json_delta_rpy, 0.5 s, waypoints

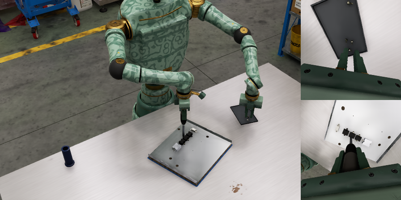R 519 -142 175, -1 1 -100, 86 -52 -1, 29. L 587 223 39, 0 0 -100, 74 67 0, 15. Base. Camera 1606 -897 1380, -68 36 -64, 51 86 -5

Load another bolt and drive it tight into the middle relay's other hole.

{"right": {"position": {"x": 0.0, "y": 0.0, "z": 0.4}, "grip": 0.00}, "base": {"forward": 0.0, "left": 0.1, "turn_left": 0.0}}
